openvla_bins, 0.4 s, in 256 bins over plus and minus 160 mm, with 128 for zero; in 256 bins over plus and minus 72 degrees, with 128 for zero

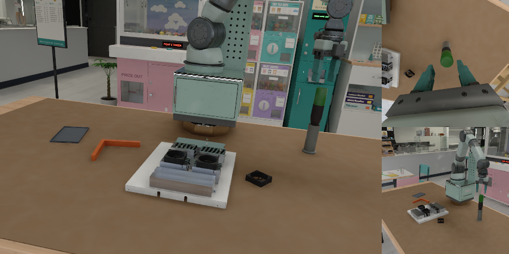R 446 -164 1037, -7 94 33, 94 -4 33, 56. Camera 428, 7 -94 -33

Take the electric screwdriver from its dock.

129 133 132 129 127 128 151
